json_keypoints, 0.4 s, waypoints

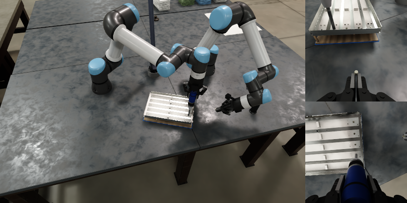R 495 103 228, 1 -1 -100, 50 86 -1, 38. L 524 295 76, -38 -65 -66, -87 50 1, 2. Camera 1227 -322 1076, -65 16 -74, 24 97 0
{"right": {"points": [493.3, 105.0, 348.0, 480.0, 78.3, 228.3, 509.0, 128.2, 227.9]}, "left": {"points": [569.0, 372.7, 156.1, 514.1, 300.7, 76.5, 533.0, 289.9, 76.3]}}

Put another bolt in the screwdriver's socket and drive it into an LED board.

{"right": {"points": [493.5, 104.3, 345.4, 489.3, 94.6, 225.4, 499.5, 112.1, 225.4]}, "left": {"points": [580.1, 353.8, 144.1, 524.4, 275.2, 71.9, 541.8, 265.3, 72.0]}}
